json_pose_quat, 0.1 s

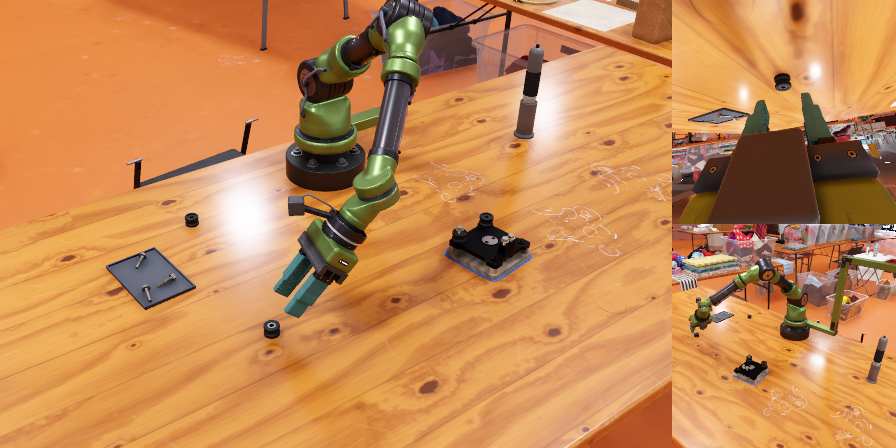R 390 -344 64, -17 -62 -77, 97 -26 0, 44. Camera 1199 -852 815, -68 50 -54, 59 81 1
{"arm": {"position": [0.390, -0.344, 0.064], "rotation": [0.206, 0.745, 0.574, -0.269], "gripper": 0.044}}

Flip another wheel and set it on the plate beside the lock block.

{"arm": {"position": [0.382, -0.365, 0.047], "rotation": [0.227, 0.734, 0.566, -0.298], "gripper": 0.042}}
